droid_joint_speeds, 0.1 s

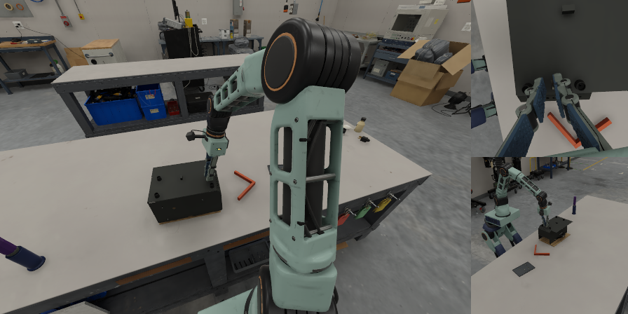R joints 23 26 27 103 2 55 -95, 500 50 184, -2 22 -97, 99 10 0, 15. Torso joints 305. Base. Camera 0 108 691, 72 -25 -65, -32 -95 0

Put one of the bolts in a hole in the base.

[0.72, 0.40, 0.29, -0.13, 0.79, 0.27, -0.89, 0.87, 0.000, 0.000, 0.000, 0.00]
